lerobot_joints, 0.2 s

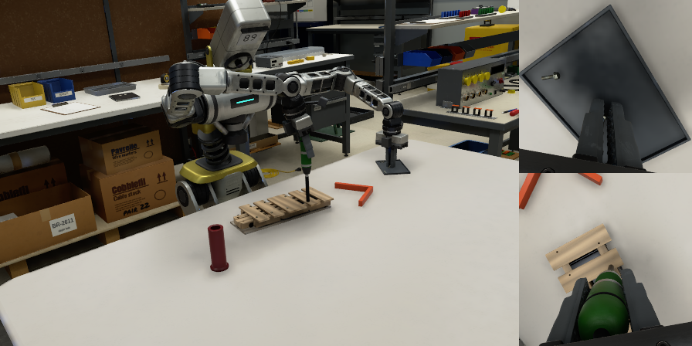R joints 119 24 -107 106 -69 64 11, 408 -3 960, 11 24 -96, 91 -42 0, 31. L joints 55 89 -73 99 87 -73 -77, 345 492 775, 0 0 -100, 100 5 0, 6. Torso joints 325. Base. Camera 1396 -961 1398, -74 58 -34, 63 77 -7
{"right_j1.pos": 119.0, "right_j2.pos": 23.6, "right_j3.pos": -107.5, "right_j4.pos": 106.0, "right_j5.pos": -68.6, "right_j6.pos": 63.8, "right_j7.pos": 11.4, "right_grip.pos": 28, "left_j1.pos": 55.2, "left_j2.pos": 89.2, "left_j3.pos": -72.9, "left_j4.pos": 98.9, "left_j5.pos": 86.6, "left_j6.pos": -72.7, "left_j7.pos": -77.3, "left_grip.pos": 5, "t1.pos": 325.3, "forward.pos": 0.0, "left.pos": 0.0, "turn_left.pos": 0.0}

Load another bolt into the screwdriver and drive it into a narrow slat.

{"right_j1.pos": 118.5, "right_j2.pos": 23.6, "right_j3.pos": -108.0, "right_j4.pos": 106.2, "right_j5.pos": -69.3, "right_j6.pos": 63.2, "right_j7.pos": 11.6, "right_grip.pos": 19, "left_j1.pos": 55.2, "left_j2.pos": 89.1, "left_j3.pos": -72.9, "left_j4.pos": 98.8, "left_j5.pos": 86.6, "left_j6.pos": -72.8, "left_j7.pos": -77.3, "left_grip.pos": 0, "t1.pos": 325.0, "forward.pos": 0.1, "left.pos": 0.0, "turn_left.pos": 0.0}
